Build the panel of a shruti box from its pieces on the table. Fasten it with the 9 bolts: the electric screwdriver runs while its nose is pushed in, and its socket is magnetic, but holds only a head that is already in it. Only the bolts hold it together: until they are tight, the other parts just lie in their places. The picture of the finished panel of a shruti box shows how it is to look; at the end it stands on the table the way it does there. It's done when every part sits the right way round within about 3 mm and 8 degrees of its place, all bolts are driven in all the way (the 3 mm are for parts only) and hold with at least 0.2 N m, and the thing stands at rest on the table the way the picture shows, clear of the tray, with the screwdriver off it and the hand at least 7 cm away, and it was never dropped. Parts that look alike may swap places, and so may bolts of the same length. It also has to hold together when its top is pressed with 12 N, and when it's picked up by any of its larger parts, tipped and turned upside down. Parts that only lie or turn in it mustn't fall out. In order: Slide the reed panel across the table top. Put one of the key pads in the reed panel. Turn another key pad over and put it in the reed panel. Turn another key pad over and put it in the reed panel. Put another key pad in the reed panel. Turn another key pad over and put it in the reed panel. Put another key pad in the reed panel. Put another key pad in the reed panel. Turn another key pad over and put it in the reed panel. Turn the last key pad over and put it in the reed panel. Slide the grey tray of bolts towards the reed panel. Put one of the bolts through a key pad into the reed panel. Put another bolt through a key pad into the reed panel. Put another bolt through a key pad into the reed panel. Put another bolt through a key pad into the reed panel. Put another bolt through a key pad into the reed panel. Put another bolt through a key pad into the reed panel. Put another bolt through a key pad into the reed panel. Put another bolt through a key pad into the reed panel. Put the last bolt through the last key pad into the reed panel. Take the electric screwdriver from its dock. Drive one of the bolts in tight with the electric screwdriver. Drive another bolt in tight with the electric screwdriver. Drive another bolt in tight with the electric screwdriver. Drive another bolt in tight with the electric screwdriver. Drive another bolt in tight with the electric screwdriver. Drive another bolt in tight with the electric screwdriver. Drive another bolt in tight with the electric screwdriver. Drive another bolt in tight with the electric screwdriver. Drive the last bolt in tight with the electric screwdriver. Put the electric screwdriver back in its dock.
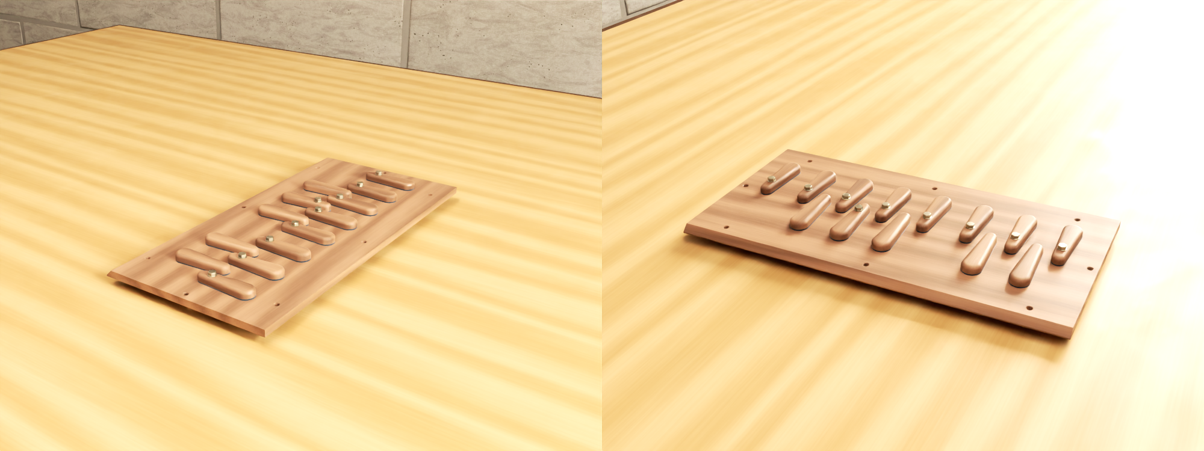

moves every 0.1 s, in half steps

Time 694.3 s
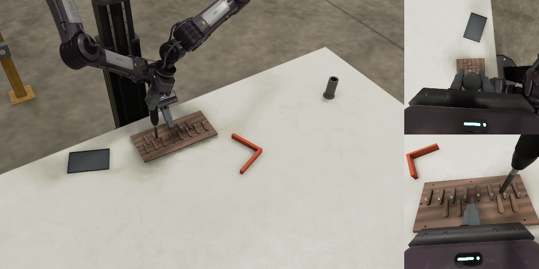C547 R471779518534570437412500453000e408680503 L457734501459590484464500593034e529672571

R496508502 L525500515
L511500508
hold
hold
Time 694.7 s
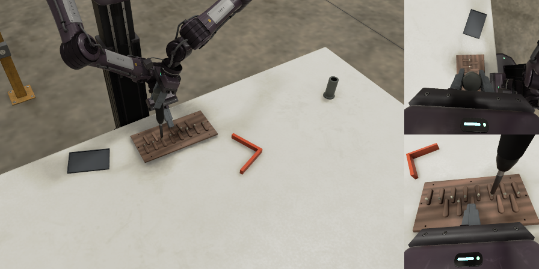C547 R471779518533570437412500453000e408680503 L460734503459590484464500593034e531672574

hold
hold
hold
hold
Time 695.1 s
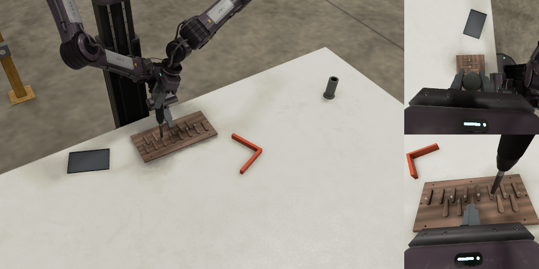C547 R471779518533570437412500453000e408680503 L460734503459590484464500593034e531672574

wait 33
L500500500
L500502500
L498502501
L499500503
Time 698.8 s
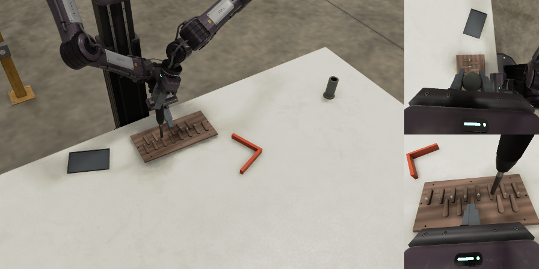C547 R471779518533570437412500453000e408680503 L460735503459590484464500593034e531672574

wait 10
L498498501
hold
hold
hold
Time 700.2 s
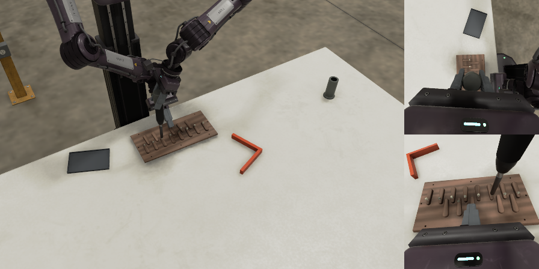C547 R471779518534570437412500453000e408680503 L460735503459590484464500593034e531672574

hold
L498500501
hold
L500500500
hold
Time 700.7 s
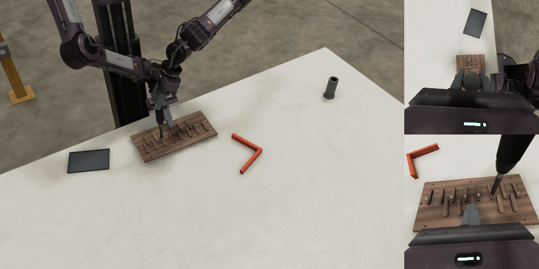C547 R471779518534570437412500453000e408680503 L460736503459590484464500593034e530673574

L498498501
hold
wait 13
L498502501
L498506501
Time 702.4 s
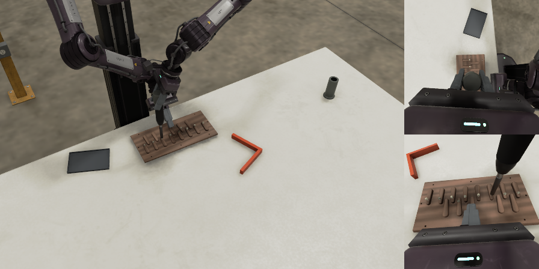C547 R471779518533570437412500453000e408680503 L460736503459590485464500593034e530673574

L499510503
L501510502
hold
L498506501
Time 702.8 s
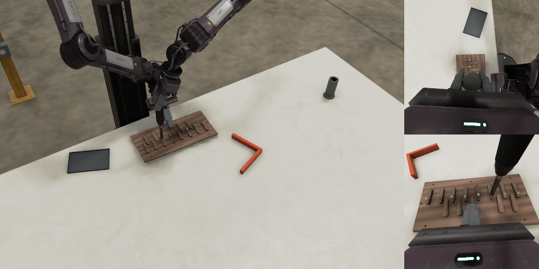C547 R471779518533570437412500453000e408680503 L460737503459590485464500593034e530673574

L498508501
hold
L499508503499500503500
hold
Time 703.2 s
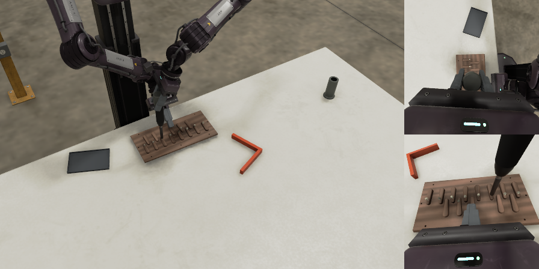C547 R471779518533570437412500453000e408680503 L460737503459590485464500593034e530673574

L498506501
L498508501
hold
hold
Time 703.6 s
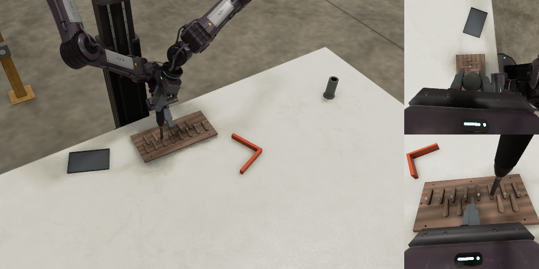C547 R471779518533570437412500453000e408680503 L461738503459590485464500593034e530673574

hold
hold
hold
hold
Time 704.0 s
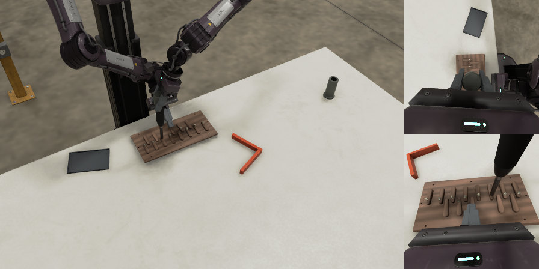C547 R471779518534570437412500453000e408680503 L461738503459590485464500593034e530673574

Le489514505
L496506502
hold
hold
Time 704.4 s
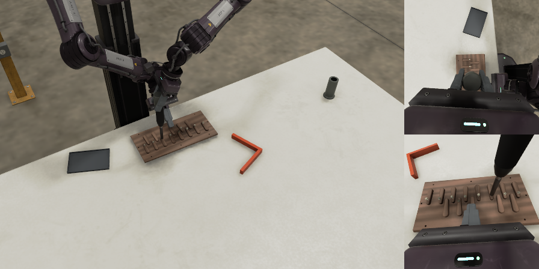C547 R471779518534570437412500453000e408680503 L460738503459590485464500593034e530674575

L496508502
hold
hold
L498508501
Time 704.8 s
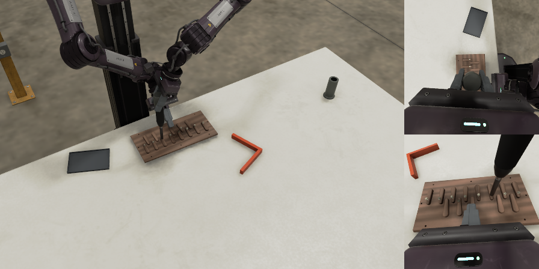C547 R471779518533570437412500453000e408680503 L460738503459590485464500593034e529674575

hold
hold
L496508502
hold
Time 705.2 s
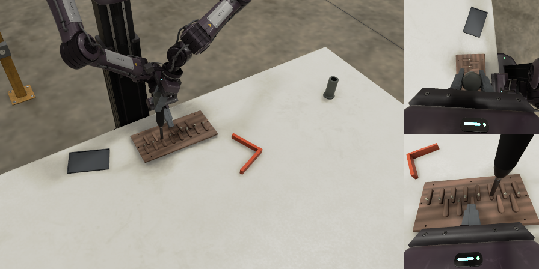C547 R471779518533570437412500453000e408680503 L460738503459590485464499593034e529674575

hold
hold
hold
L498508501
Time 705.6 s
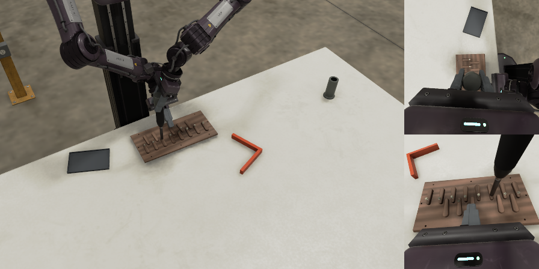C547 R471779518533570437412500453000e408680503 L460738503459590485464499593034e529674575

hold
L496508502
hold
hold
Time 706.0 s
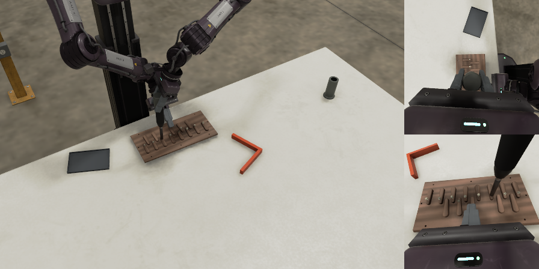C547 R471779518533570437412500453000e408680503 L460738503459590485464499593034e529674575

L499508503
hold
hold
L498510501
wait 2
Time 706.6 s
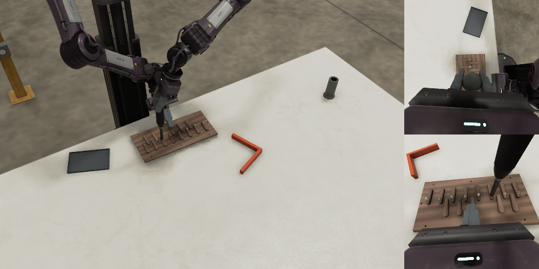C547 R471779518533570437412500453000e408680503 L460739503459590485464499593034e529674575

hold
hold
L499508503
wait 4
L496510502
hold
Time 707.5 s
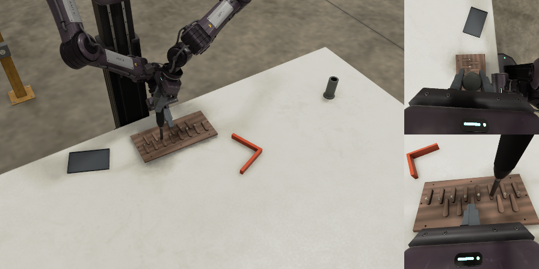C547 R471779518533570437412500453000e408680503 L460739503459590485464500593034e529674575

hold
hold
Le482526513
hold
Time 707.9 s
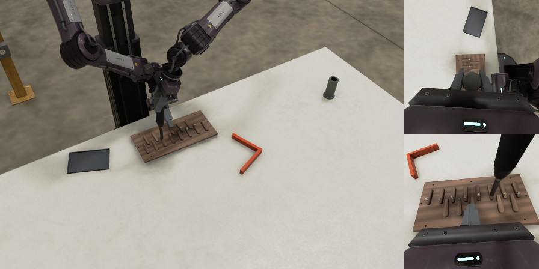C547 R471779518533570437412500453000e408680503 L460739503459590485464499593034e528676575

hold
L499506503
L499498503
L498488501e508488494
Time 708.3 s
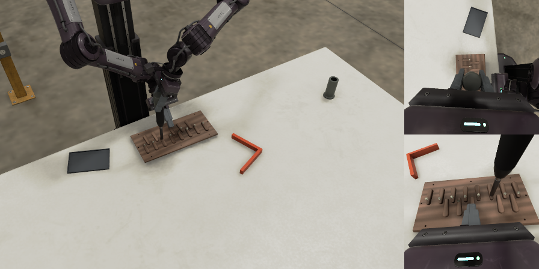C547 R471779518533570437412500453000e408680504 L460738503459590485464500593034e527677576

L498480501e516474488
L504472505e522468490
L523478516e529470506
L535492523
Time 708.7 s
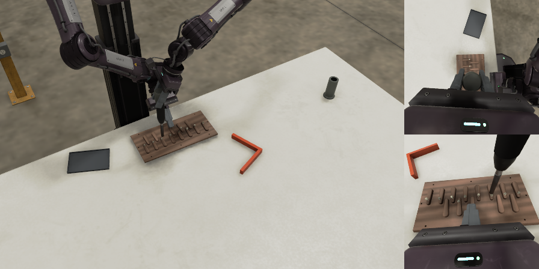C547 R471779518534570437412500453000e408679504 L462734504458590484464500593034e533671576

L536498520
L525500515
L510500506
hold
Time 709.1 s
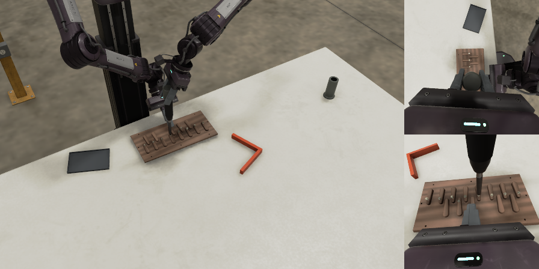C547 R471779518533570437412500453000e408679503 L468734507458589484464500593034e536670580

hold
hold
hold
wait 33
L500500500
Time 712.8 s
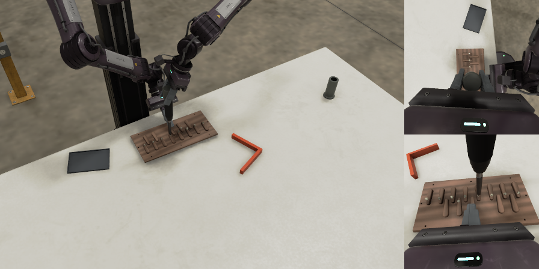C547 R471779518533570437412500453000e408679504 L468734507458589484464500593034e536670580

L502502499
L500502500
L498502501
L498500501
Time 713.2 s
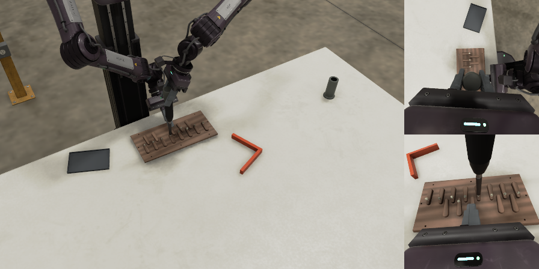C547 R471779518533570437412500453000e408679504 L468735507458589484464500593034e536670580

hold
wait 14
L498500501
hold
hold
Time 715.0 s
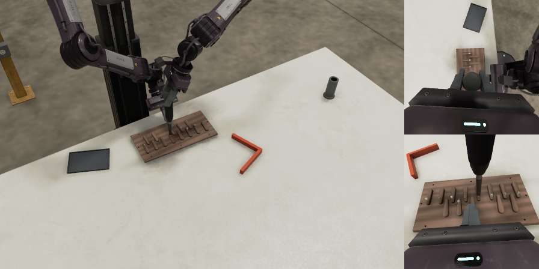C547 R471779518533570437412500453000e408679504 L468736507458589484464500593034e536670580

L499498503
hold
hold
hold
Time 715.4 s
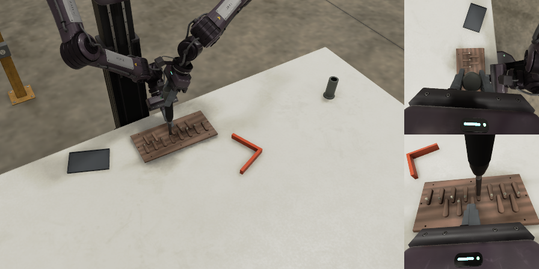C547 R471779518533570437412500453000e408679504 L468736507458589484464500593034e536671580

hold
hold
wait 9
L498500501
L498504501
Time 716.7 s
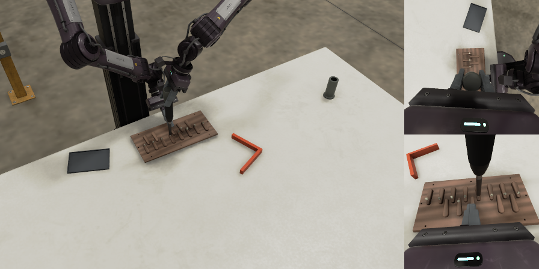C547 R471779518533570437412500453000e408679504 L468736507458589484464500593034e536671580

L498510501
L501512502
hold
L498508501
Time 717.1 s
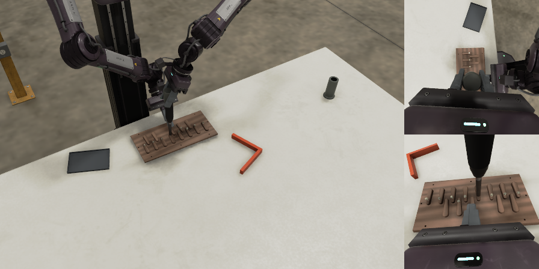C547 R471779518533570437412500453000e408679504 L469737507458589485464499593034e536671580

hold
L498508501499500498500
hold
hold
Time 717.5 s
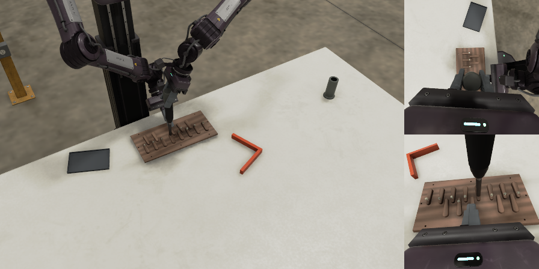C547 R471779518533570437412500453000e408679504 L468737507458590485464499593034e535671580

L499508503
hold
hold
L500508500
